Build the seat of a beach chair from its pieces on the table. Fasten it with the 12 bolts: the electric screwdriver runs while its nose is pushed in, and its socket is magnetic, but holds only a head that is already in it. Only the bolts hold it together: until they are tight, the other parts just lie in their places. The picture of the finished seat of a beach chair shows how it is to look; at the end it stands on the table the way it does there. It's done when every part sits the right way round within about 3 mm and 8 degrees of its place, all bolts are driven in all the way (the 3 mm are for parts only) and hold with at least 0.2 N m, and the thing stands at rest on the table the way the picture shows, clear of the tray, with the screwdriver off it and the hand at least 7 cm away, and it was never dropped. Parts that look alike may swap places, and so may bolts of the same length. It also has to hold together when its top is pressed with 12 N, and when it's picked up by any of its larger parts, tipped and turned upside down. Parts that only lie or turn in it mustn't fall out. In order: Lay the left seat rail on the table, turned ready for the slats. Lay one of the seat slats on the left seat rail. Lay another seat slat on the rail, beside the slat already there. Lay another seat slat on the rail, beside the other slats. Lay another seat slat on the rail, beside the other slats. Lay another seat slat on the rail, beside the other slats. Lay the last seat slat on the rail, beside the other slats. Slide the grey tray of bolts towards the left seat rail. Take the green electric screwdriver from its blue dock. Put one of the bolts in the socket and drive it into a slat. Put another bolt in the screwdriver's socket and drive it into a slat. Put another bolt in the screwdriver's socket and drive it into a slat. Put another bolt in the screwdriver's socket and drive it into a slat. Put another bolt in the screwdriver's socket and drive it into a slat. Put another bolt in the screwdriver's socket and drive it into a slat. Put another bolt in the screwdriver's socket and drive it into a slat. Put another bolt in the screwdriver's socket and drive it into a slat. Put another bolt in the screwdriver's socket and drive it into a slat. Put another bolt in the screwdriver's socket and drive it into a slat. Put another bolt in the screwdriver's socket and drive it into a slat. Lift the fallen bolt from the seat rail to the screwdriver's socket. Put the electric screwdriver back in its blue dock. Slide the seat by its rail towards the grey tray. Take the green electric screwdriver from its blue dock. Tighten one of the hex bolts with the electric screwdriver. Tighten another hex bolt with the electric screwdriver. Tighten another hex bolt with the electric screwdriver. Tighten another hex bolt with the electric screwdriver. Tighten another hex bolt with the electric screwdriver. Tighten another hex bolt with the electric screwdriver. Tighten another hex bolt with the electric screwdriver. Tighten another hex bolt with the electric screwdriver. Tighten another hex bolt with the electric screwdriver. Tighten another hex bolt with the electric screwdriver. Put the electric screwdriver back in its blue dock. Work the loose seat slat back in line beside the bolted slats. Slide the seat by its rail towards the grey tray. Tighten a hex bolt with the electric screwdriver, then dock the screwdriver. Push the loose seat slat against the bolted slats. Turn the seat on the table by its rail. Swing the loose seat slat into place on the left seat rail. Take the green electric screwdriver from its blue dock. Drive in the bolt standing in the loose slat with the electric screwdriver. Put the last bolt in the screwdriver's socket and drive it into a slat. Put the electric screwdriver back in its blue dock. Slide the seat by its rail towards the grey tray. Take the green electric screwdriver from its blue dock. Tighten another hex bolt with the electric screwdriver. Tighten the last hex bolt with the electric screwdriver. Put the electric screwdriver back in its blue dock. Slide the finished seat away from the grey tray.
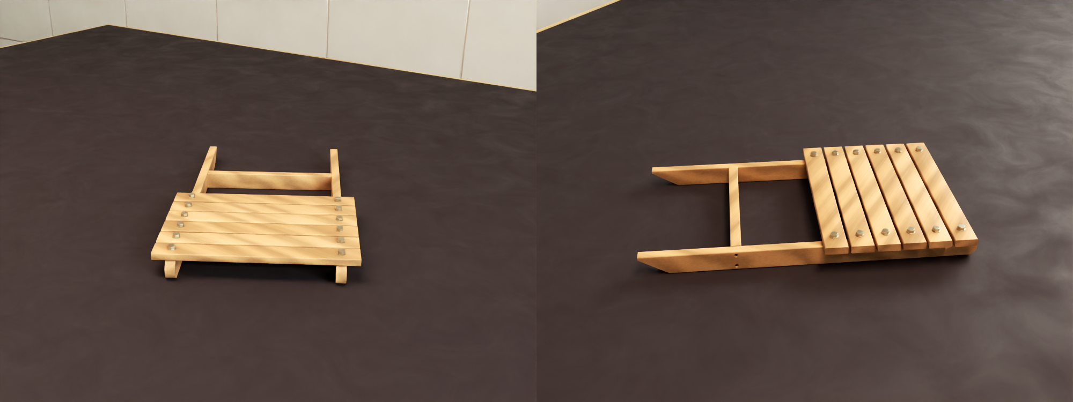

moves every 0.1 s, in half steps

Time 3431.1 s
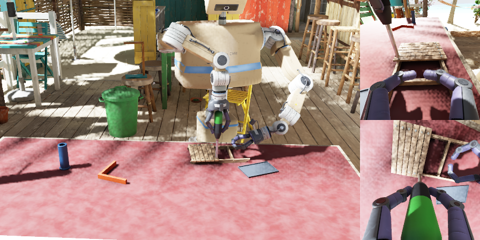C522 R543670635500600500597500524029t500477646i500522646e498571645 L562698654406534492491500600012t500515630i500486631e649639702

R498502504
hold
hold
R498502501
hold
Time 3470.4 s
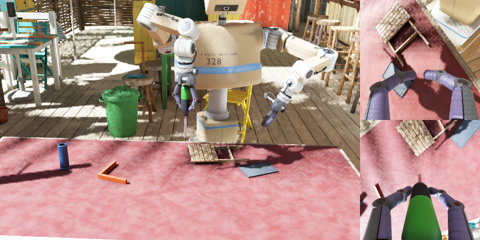C522 R506635610502600501579499439029t500477646i500522646e471553653 L601677662453588495553532579012t500515630i500486631e674604700

R471506461498526501500 L594482522487554441500e479418464
R483510478498516501500 L591482521492552447500e477408467
R492506491 L584482521497542455500e477414476
Re510506497 L573486518501532465500e480430486
L555488512500522477500e486446492
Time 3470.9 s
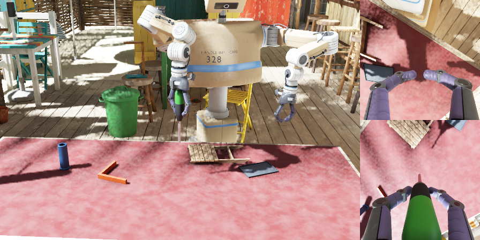C522 R502637604502600500570499428029t500477646i500523646e472555651 L624673666493600499588507547012t500515630i500486631e671584694

L538492510503512485500
L519490505500506493500e491478496
hold
hold
hold
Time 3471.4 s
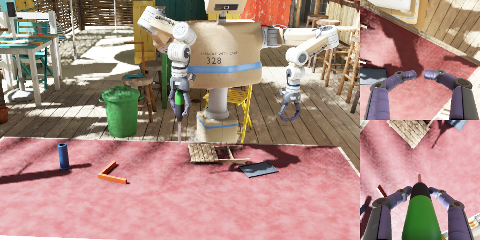C522 R502637604502600500570499429029t500477646i500523646e472555651 L629673667499600500591501542012t500515630i500486631e670579694

hold
B500496498
B499487494
B498476488
B497466483
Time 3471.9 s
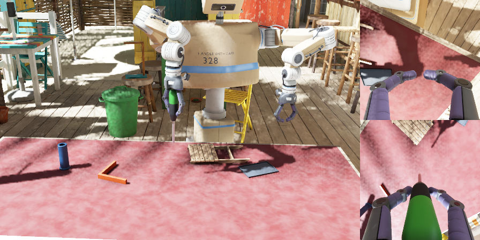C522 R493637604501600500568499427029t500477646i500523646e466555651 L622673665499600500592501540012t500515630i500486631e664579691

B496456478
B494447474
B494441471
B493437469
B493432466
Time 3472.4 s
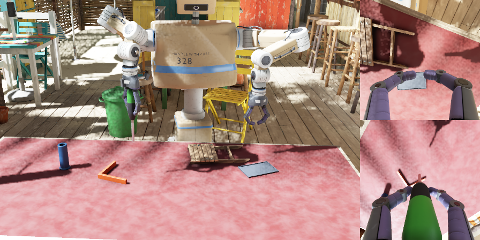C522 R450637607502600499561499420029t500477646i500523646e430555657 L584673655499600500595501530012t500515630i500486631e631579678

B493431466
B492430465
B493435467
L504498502500500500500 B493437469
B494445473
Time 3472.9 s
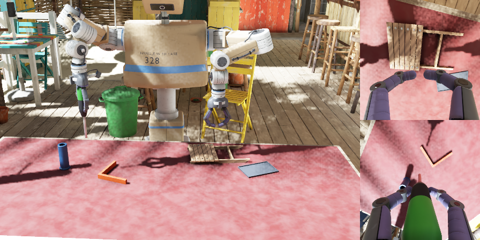C522 R400637617502600499551498414029t500477646i500522646e387555668 L539673648500600500598500519012t500515630i500486631e589579665

B495451476
B496460480
L504498502 B497471485
B499481491
hold
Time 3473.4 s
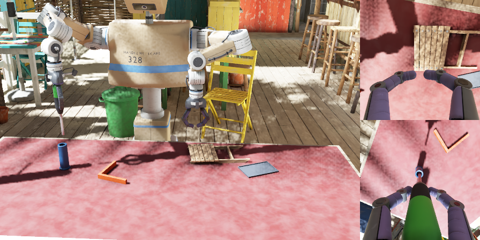C522 R378637623502600499546498411029t500477646i500522646e365555676 L518673646500600500599500513012t500515630i500486631e566579660

hold
hold
hold
hold
hold
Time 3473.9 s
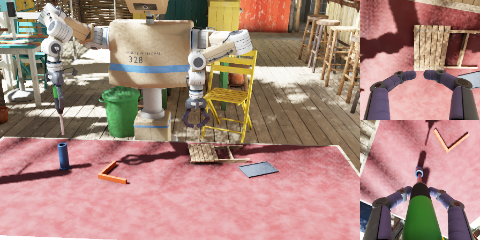C522 R378637623502600499546499411029t500477646i500522646e364555676 L519673646500600500599500513012t500515630i500486631e565579660

hold
hold
hold
hold
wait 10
R499498503
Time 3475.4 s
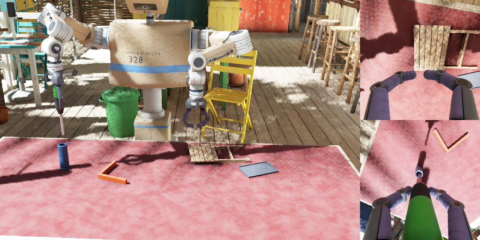C522 R378637623501600499546499411029t500477646i500522646e364555676 L519673646499600500599501513012t500515630i500486631e565579660

R497516502
R492536502498500501500
R492552502
R492558502
R497564502
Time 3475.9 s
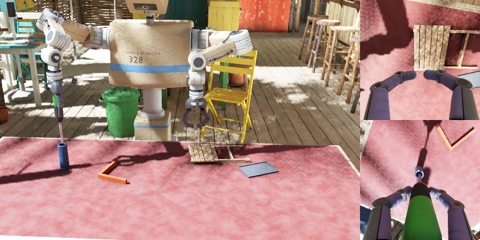C522 R377646623501600499546498411029t500477646i500522646e362562675 L519673646499600500599501513012t500515630i500486631e565579660

R499562503
R500562504
R501562506
R503558505e501554486
R503552505
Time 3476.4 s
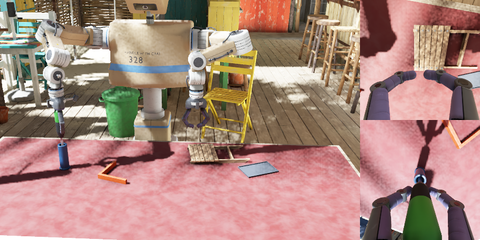C522 R376665623501600499546499411029t500477646i500522646e360573672 L519673646499600500599501513012t500515630i500486631e565579660

R500540504
R502526503498502501500
R502512503
hold
hold
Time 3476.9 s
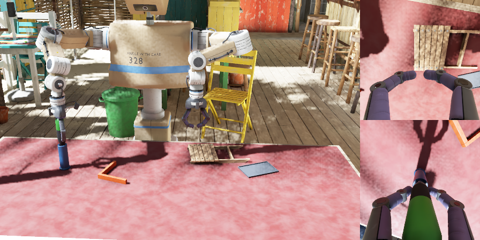C522 R377673623501600498545498411029t500477646i500522646e360578671 L519673646499600500599501513012t500515630i500486631e565579660

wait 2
R502498503
R501502502
R501504502
R501502502
R501502502
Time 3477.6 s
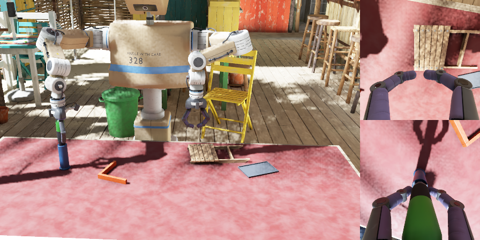C522 R377674623501600498545498411029t500477646i500522646e360579670 L519673646499600500599501513012t500515630i500486631e565579660

R499502503
R499500503
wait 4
Rt500521492i500470487
R502500503t500510497i500485495
Rt500499500i500500501
Rt500498500i500502500
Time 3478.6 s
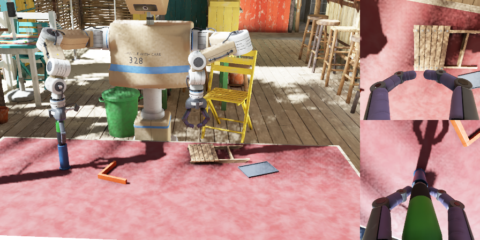C522 R376675623500600498545498411031t500476646i500524647e360580670 L519673646499600500599501513012t500515630i500486631e565579660

Rt500496500i500504500
Rt500489500i500511500
R499500503t500482499i500518499
Rt500487500i500514500
Rt500494500i500508500
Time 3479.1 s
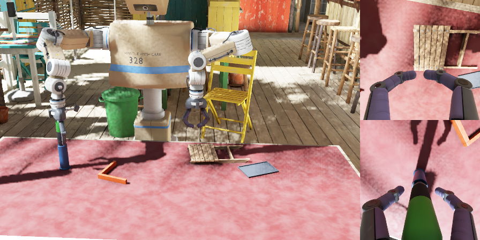C522 R376675623501600498545498411064t500459646i500540647e360580670 L519673646499600500599501513012t500515630i500486631e565579660

Ri500502500
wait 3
R500486504
R502464503
R502440503
R504422502
